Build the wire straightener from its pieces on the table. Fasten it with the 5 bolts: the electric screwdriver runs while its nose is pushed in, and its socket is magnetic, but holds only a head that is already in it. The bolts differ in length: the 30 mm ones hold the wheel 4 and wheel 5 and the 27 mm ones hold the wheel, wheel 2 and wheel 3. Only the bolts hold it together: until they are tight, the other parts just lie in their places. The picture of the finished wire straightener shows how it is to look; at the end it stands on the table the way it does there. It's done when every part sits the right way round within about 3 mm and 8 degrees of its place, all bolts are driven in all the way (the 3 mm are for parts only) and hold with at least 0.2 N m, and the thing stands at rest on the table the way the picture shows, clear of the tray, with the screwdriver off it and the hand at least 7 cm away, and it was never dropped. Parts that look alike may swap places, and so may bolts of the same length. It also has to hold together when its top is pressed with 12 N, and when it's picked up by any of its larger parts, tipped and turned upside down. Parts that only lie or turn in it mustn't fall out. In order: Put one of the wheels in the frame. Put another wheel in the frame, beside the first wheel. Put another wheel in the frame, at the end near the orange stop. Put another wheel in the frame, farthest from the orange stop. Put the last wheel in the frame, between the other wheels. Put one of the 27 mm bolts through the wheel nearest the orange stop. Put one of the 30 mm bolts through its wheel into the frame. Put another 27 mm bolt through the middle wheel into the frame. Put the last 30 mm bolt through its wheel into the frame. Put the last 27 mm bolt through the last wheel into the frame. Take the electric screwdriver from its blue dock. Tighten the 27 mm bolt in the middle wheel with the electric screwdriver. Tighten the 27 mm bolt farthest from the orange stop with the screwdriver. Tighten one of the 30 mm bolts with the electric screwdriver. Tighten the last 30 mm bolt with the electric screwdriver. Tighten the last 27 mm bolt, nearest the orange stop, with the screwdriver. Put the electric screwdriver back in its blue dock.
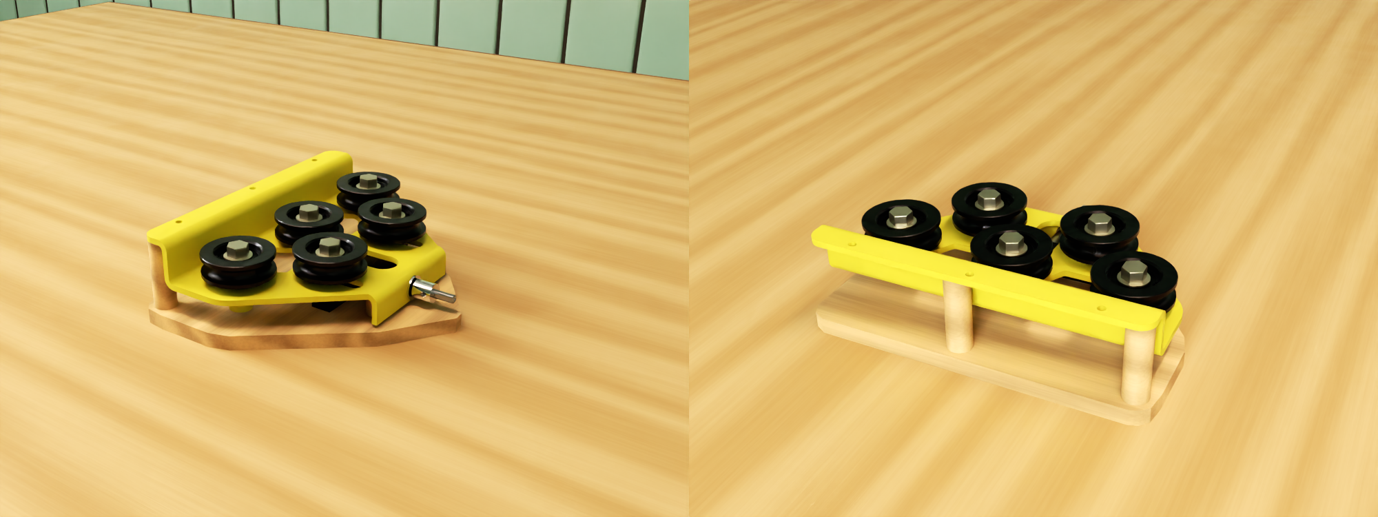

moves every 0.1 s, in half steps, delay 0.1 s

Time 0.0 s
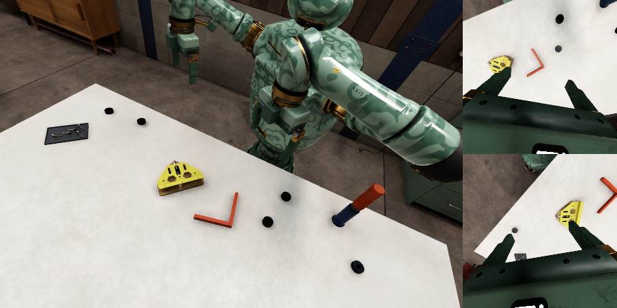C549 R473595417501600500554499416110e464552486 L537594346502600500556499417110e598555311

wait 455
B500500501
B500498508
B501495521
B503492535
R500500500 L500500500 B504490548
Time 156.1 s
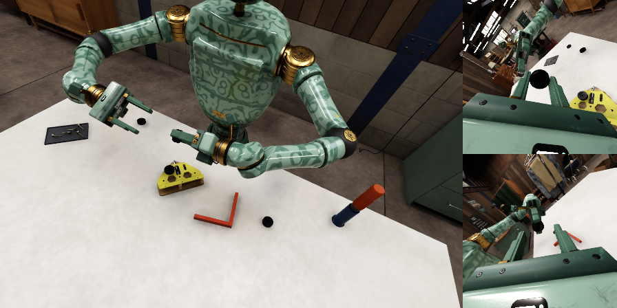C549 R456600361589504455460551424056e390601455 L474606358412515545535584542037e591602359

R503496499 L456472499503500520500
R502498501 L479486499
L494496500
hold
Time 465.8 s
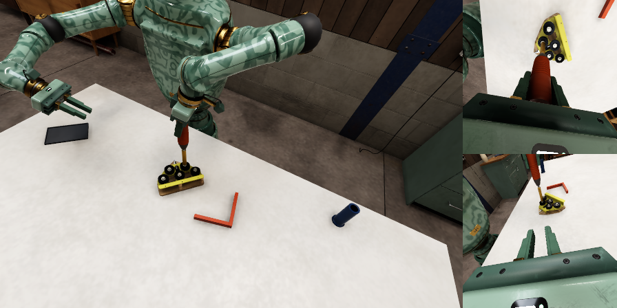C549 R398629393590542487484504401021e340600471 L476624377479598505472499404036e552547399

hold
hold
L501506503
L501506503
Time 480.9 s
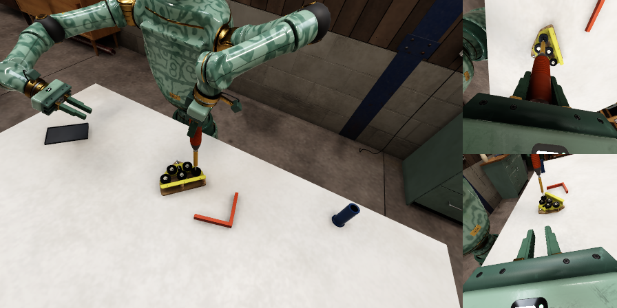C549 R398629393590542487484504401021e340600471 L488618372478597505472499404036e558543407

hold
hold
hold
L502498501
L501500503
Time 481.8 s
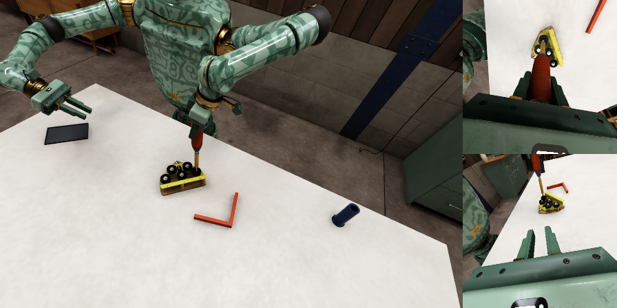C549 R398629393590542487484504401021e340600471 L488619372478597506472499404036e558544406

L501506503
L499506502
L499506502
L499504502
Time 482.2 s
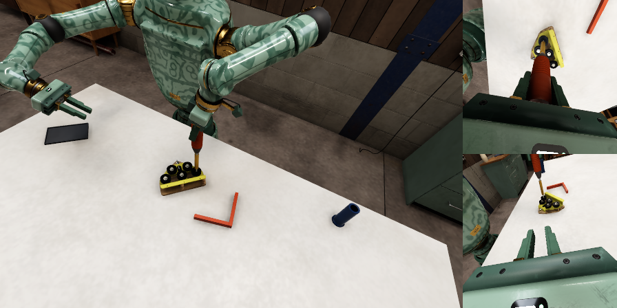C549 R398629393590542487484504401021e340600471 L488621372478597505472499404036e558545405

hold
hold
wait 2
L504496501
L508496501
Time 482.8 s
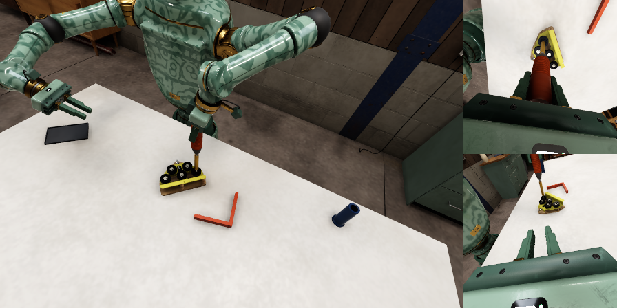C549 R398629393590542487484504401021e340600471 L488622372478597505472499404036e558545405

hold
L504496501
hold
hold
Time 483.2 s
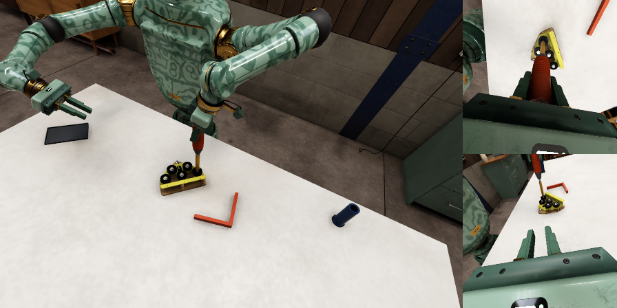C549 R398629393590542487484504401021e340600471 L489622372478597506472499404036e559545406

hold
L502498501
L502502501
L502504501
L502506501
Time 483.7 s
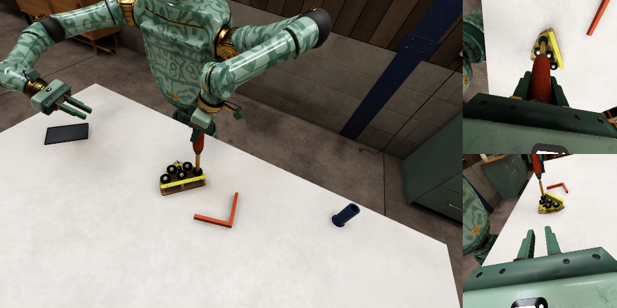C549 R398629393590542487484504401021e340600471 L489623372478597506472499404036e559545406

L501506503
L501502503
hold
hold
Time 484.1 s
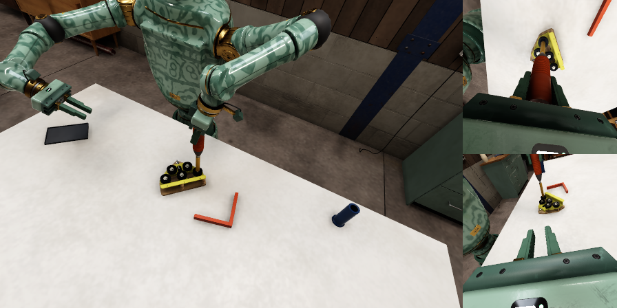C549 R398629393590542487484504401021e340600471 L489624372478597505472499404036e559546405

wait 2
L501498503
L501502503
L499506502
L500508500
hold
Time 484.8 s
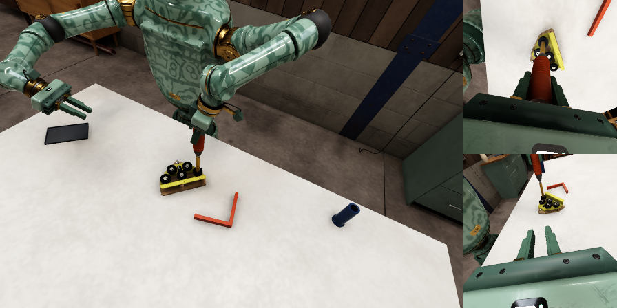C549 R398629393590542487484504401021e340600471 L489625372478597505472499404036e559546405

L502504501
hold
L502504501500500500500
L502506501
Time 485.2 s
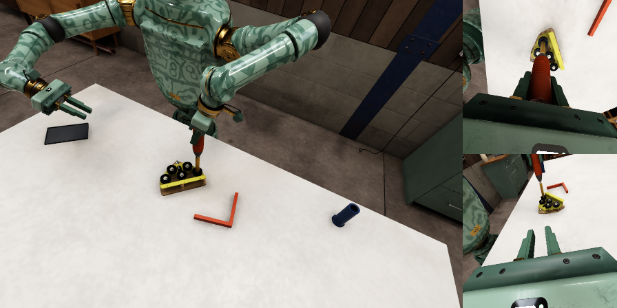C549 R398629393590542487484504401021e340600471 L489625372477597505472498404036e559546405

hold
hold
hold
hold
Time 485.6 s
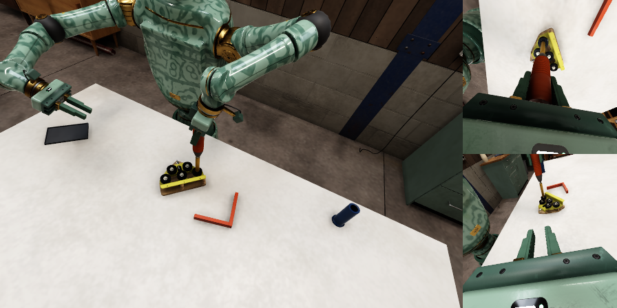C549 R398629393590542487484504401021e340600471 L489625372477597505472499404036e559546405

hold
hold
hold
L501506503
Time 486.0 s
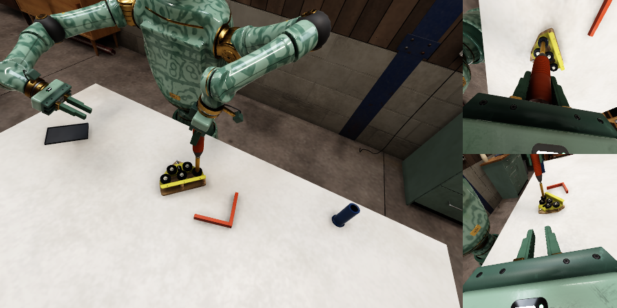C549 R398629393590542487484504401021e340600471 L489625372477597505472499404036e559546405

L501508503
L502508501
hold
L502508501
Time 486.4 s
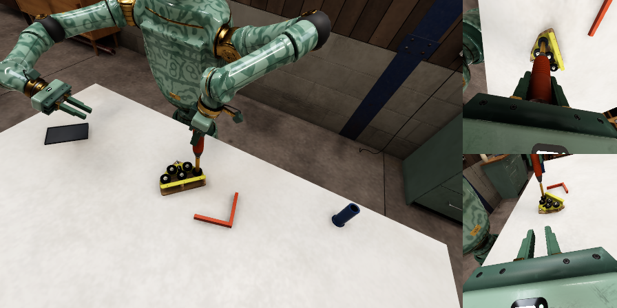C549 R398629393590542487484504401021e340600471 L489626372477597505472498404036e559547405

hold
L502508501
L502508501
L502510501
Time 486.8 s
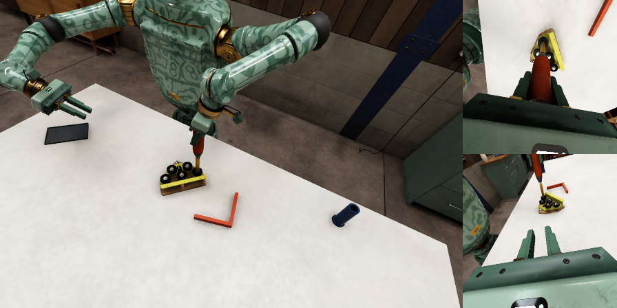C549 R398629393590542487484504401021e340600471 L489626372477597505472498404036e559547405

hold
hold
hold
L502510501
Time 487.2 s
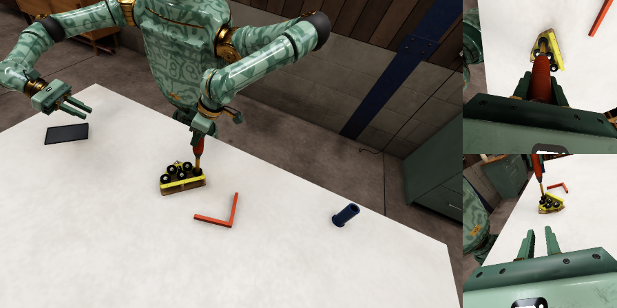C549 R398629393590542487484504401021e340600471 L489627372477597505472498404036e559547405

hold
hold
L502510501
hold
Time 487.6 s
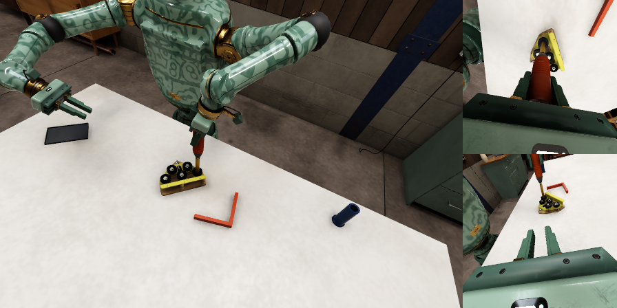C549 R398629393590542487484504401021e340600471 L489627372477597505472498404036e559547404

hold
hold
hold
hold
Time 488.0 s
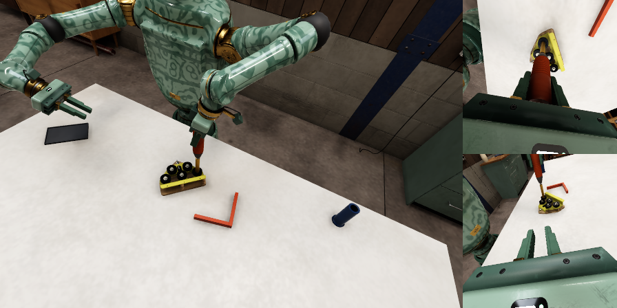C549 R398629393590542487484504401021e340600471 L489627372477597505473499404036e559547404

L501508503
hold
hold
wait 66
L502502501
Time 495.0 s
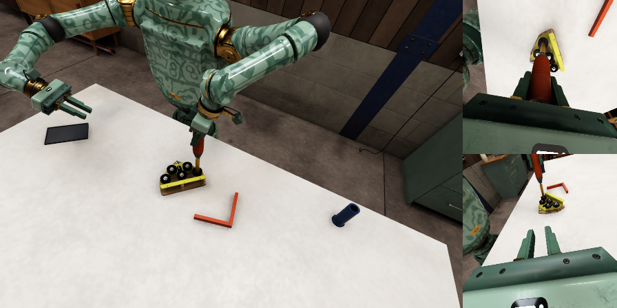C549 R398629393590542487484504401021e340600471 L489627372477597505472498404036e559547404

L501486503
L501466503
L502450501
L500444500
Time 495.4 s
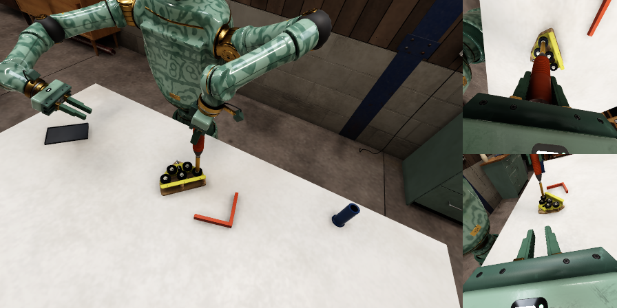C549 R398629393590542487484504401021e340600471 L489621372477597505472499404036e560545407

L497454501
L498470499
L499484502
hold
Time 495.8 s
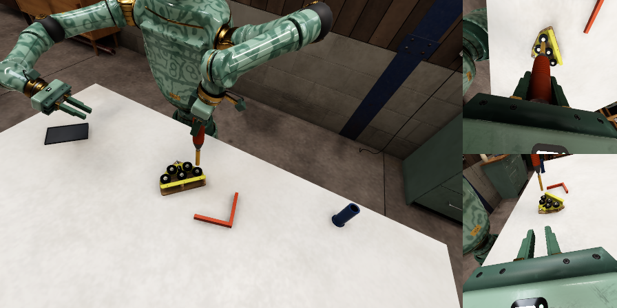C549 R398629393590542487484504401021e340600471 L489615372477597505472499404036e559542408

hold
hold
hold
B500505500
B500515500
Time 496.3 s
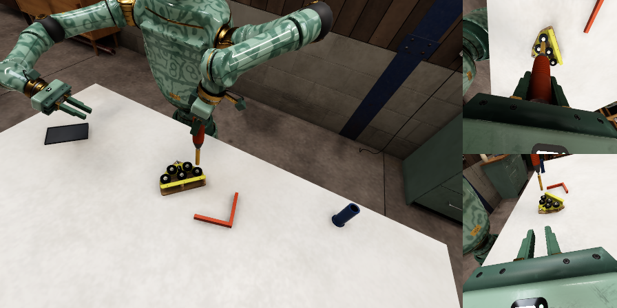C549 R399629393590542487484504401021e341600470 L489614372477597505472499404036e560542408

B500527500
B500538500
B500547500
B499552500
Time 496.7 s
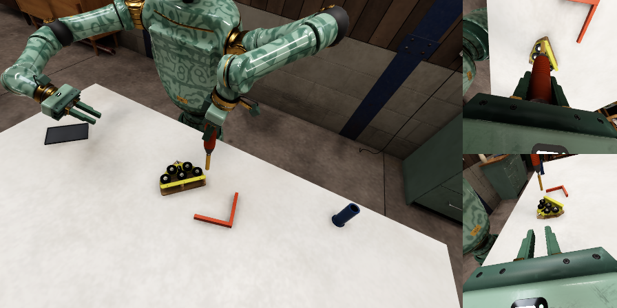C549 R412629386590542487484504401021e355600464 L503615365477597505472499404036e574542401

B499553501
B500550501
B500545500
B500536500
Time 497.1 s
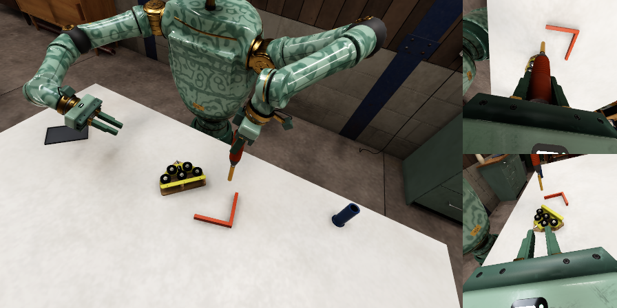C549 R432629377590542487484504401021e374600454 L523615355477597505472499404036e593542392

B500525500
B500513500
hold
hold
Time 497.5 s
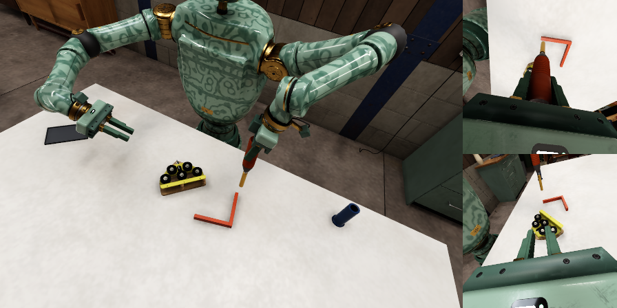C549 R438629374590542487484504401021e380600451 L529615353477597505472499404036e599542389

hold
hold
hold
hold
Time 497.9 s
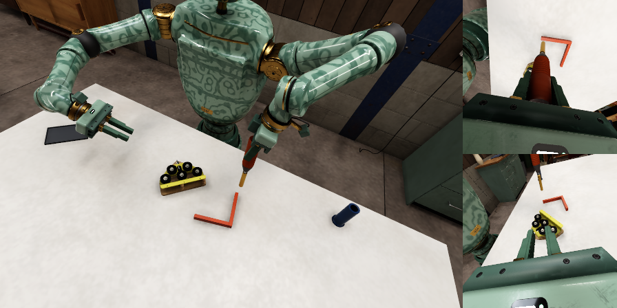C549 R438629374590542487484504401021e380600451 L529615353477597505472499404036e599542389

hold
hold
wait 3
L502496501
L511494500498508499500
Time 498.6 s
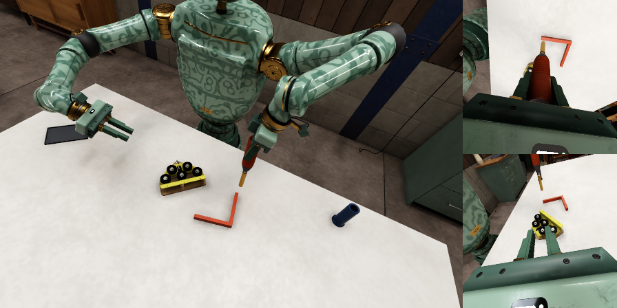C549 R438629374590542487484504401021e380600451 L528615353477597505472499404036e599542389

L520490499496518499500
L531486496492526497500
L538484494491532497500
L543482494491536497500
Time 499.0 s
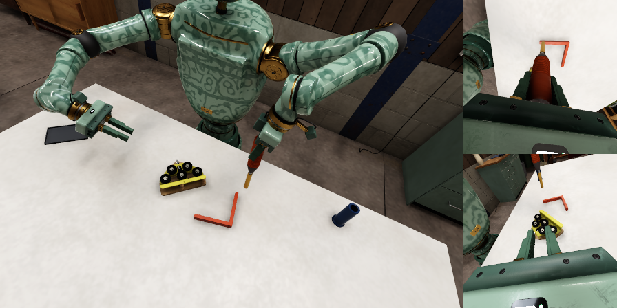C549 R438629374590542487484504401021e380600451 L534613352480598505455495411036e602543392

L543484494491538497500
L541486493491538495500
L541484493491536495500
L541482493491536495500
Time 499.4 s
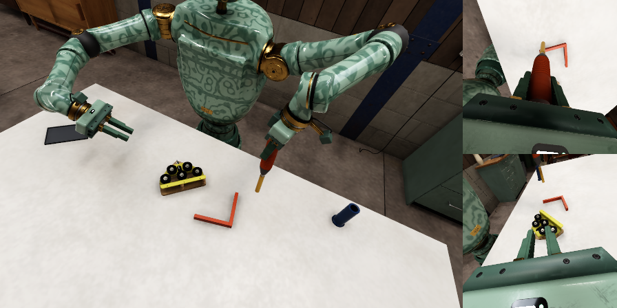C549 R438629374590542487484504401021e380600451 L543610350484599504433492427036e605544395

L541482493491538495500
L541484493493538495500
L543484494493538495500
L543484494493538495500
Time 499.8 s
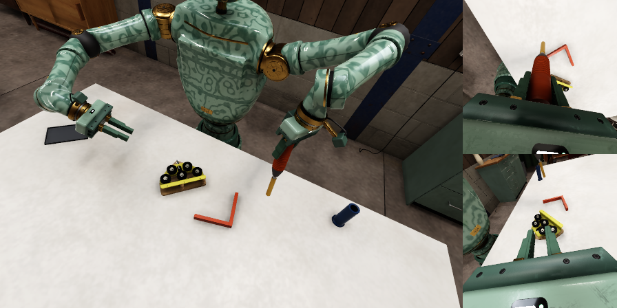C549 R438629374590542487484504401021e380600451 L552607348487599502415490448036e608544398

L543486492493538495500
L543486494494538494500
L543486494494536494500
L543486494496536494500
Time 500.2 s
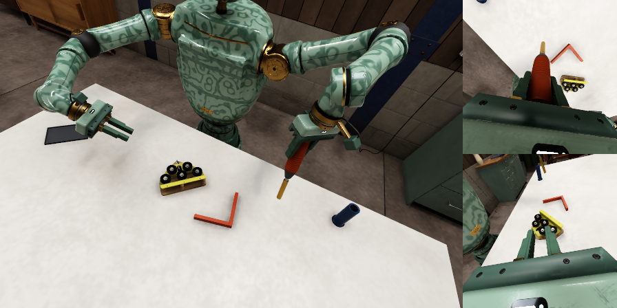C549 R438629374590542487484504401021e380600451 L561605346491600501404492474036e610544402

L541488491496538494500
L541488493496538494500
L543488494496538494500
L543490494496538494500
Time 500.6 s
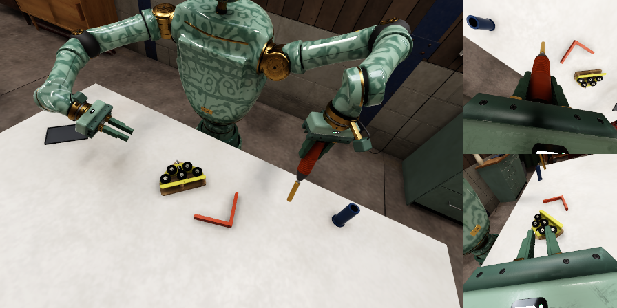C549 R438629374590542487484504401021e380600451 L569603344495600500400495502036e611543405

L543492494498538495500
L541492493498536495500
L540492495498536495500
L542490496498538493500
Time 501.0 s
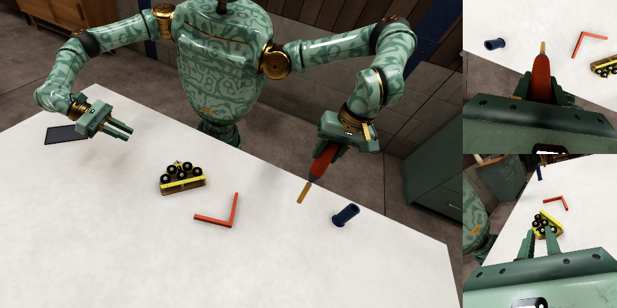C549 R438629374590542487484504401021e380600451 L578602343499600499404499529036e612542407

L544490496498538493500
L543490494498538493500
L541494493500538494500
L541494493500538494500
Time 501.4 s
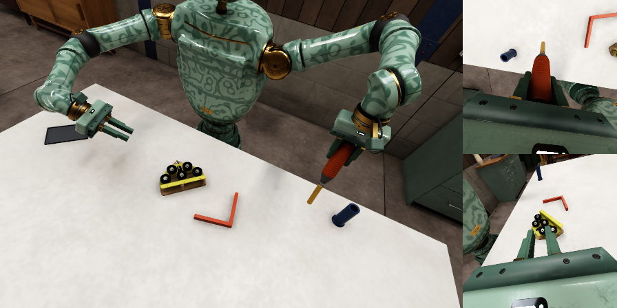C549 R438629374590542487484504401021e380600451 L587601341503600499417503555036e612541409

L541494493500536494500
L543494494500536494500
L543494494500538494500
L541494493501538492500
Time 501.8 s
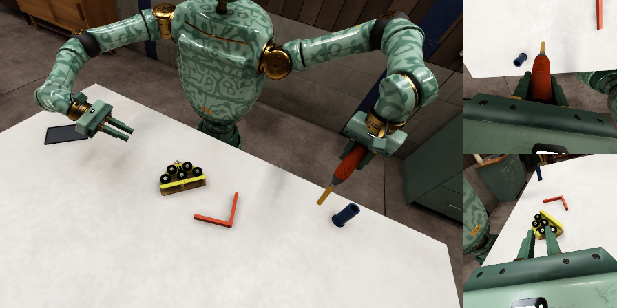C549 R438629374590542487484504401021e380600451 L596600340507600498435506576036e612540410

L541494493503536492500
L541494493503536492500
L541496493503538492500
L542496496503538492500
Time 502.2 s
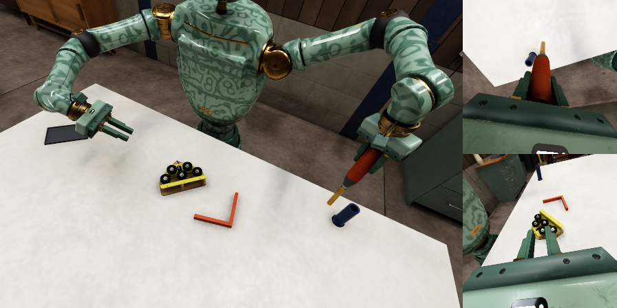C549 R438629374590542487484504401021e380600451 L604600338512599497459507591036e612540411

L543496494503536492500e508508503
L541496493503536492500
L541498493505536493500
L540500495506536494500
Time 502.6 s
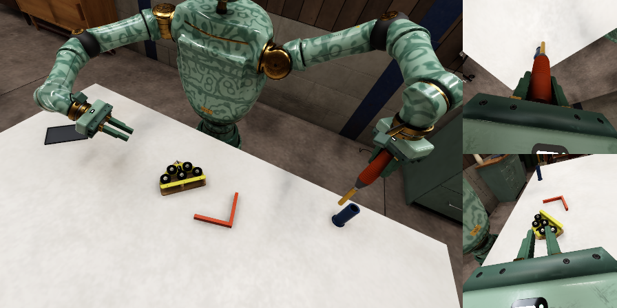C549 R438629374590542487484504401021e380600451 L613600337516599497485506599036e613541411

L542500496505536491500
L543500494505538491500
L541498493505536491500
L536502496506534494500
